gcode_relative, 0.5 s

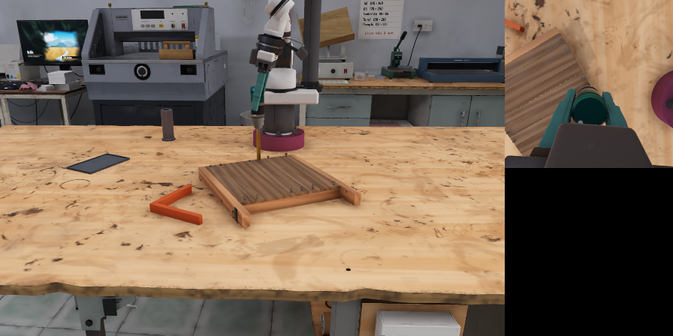R 266 -65 185, -4 -23 -97, -99 17 0, 35. Camera 1349 -32 384, -94 -4 -33, -4 100 -1

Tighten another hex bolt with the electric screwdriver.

G91 G1 X0.3 Y0.6 Z-0.5 A0.0 B0.0 C0.0 S25.4
